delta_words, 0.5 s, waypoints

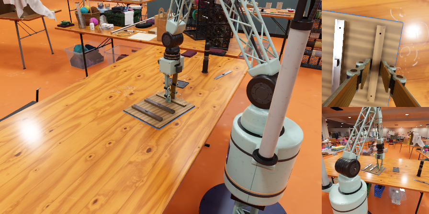R 63 695 1317, 0 100 0, 66 0 75, 33. Base. Camera 728, 0 50 87, 100 -1 0

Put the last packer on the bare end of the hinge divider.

R right 1 up 7 tipaway 0 open 1 B500500500
